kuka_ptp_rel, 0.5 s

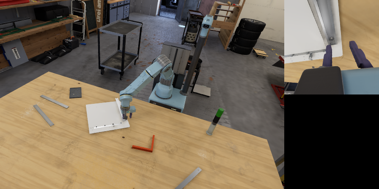R joints 0 44 -32 102 20 50 78, 542 -194 800, 1 1 -100, -62 78 0, 42. Torso joints 429. Base. Camera 1409 123 1691, -79 -19 -58, -32 94 12

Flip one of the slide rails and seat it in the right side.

PTP_REL {A1 11.82, A2 -3.23, A3 4.40, A4 1.34, A5 3.96, A6 -0.19, A7 -11.59}
GRIP(49.8)
